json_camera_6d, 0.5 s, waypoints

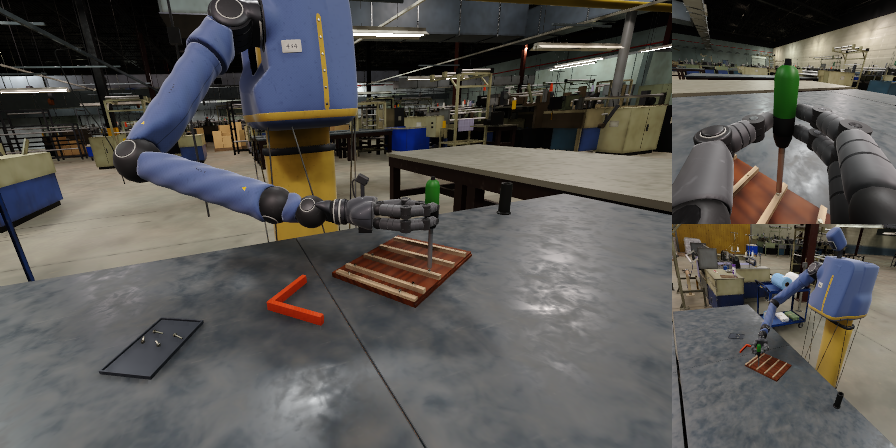R 199 -28 693, 98 0 -21, -20 33 -92, 23, tips 0 -23 176, 15 22 178, -15 22 178. Base. Camera 374, -6 -95 -31
{"arm": {"position": [0.199, -0.028, 0.693], "rotation": [-0.065, -0.946, -0.319, -0.199, 0.326, -0.924], "gripper": 0.023, "thumb": [0.000, -0.023, 0.176], "index": [0.015, 0.022, 0.178], "middle": [-0.015, 0.022, 0.178]}, "base": [0.000, 0.000, 0.000]}

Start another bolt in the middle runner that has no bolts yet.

{"arm": {"position": [0.181, -0.054, 0.681], "rotation": [-0.053, -0.952, -0.303, -0.205, 0.307, -0.929], "gripper": 0.008, "thumb": [0.000, 0.001, 0.166], "index": [0.015, 0.003, 0.171], "middle": [-0.015, 0.001, 0.169]}, "base": [0.000, 0.000, 0.000]}
